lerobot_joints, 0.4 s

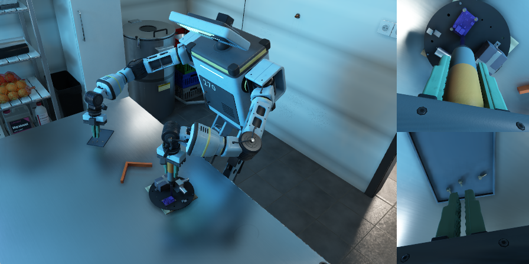R joints 88 35 -74 53 79 -69 -28, 645 -333 49, 15 14 -98, -69 73 0, 8. L joints 87 35 -58 85 67 -104 -118, 560 239 170, 0 0 -100, 34 -94 0, 34. Torso joints 447. Base. Camera 1127 1029 1113, -53 -60 -60, -77 64 5
{"right_j1.pos": 87.8, "right_j2.pos": 35.3, "right_j3.pos": -73.5, "right_j4.pos": 53.1, "right_j5.pos": 78.8, "right_j6.pos": -69.5, "right_j7.pos": -28.4, "right_grip.pos": 7, "left_j1.pos": 86.8, "left_j2.pos": 34.5, "left_j3.pos": -58.4, "left_j4.pos": 85.1, "left_j5.pos": 67.4, "left_j6.pos": -103.9, "left_j7.pos": -117.8, "left_grip.pos": 31, "t1.pos": 446.9, "forward.pos": 0.0, "left.pos": 0.0, "turn_left.pos": 0.0}

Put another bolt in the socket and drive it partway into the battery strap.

{"right_j1.pos": 87.9, "right_j2.pos": 35.1, "right_j3.pos": -73.5, "right_j4.pos": 52.9, "right_j5.pos": 78.9, "right_j6.pos": -69.5, "right_j7.pos": -28.5, "right_grip.pos": 8, "left_j1.pos": 86.3, "left_j2.pos": 34.6, "left_j3.pos": -58.6, "left_j4.pos": 85.1, "left_j5.pos": 67.1, "left_j6.pos": -103.2, "left_j7.pos": -118.0, "left_grip.pos": 0, "t1.pos": 446.6, "forward.pos": 0.0, "left.pos": 0.2, "turn_left.pos": 0.0}
